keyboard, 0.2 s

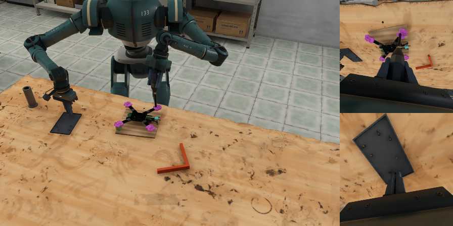R -489 874 1073, 3 100 -3, -91 4 42, 2. L -74 718 1083, -23 89 -39, 83 -2 -55, 34. Base. Camera 905, 0 63 77, 100 0 0

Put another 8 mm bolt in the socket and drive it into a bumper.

R> d8 r14 s2 k6 q7 l5 x2 L> a16 f1 w9 k4 l7 x34
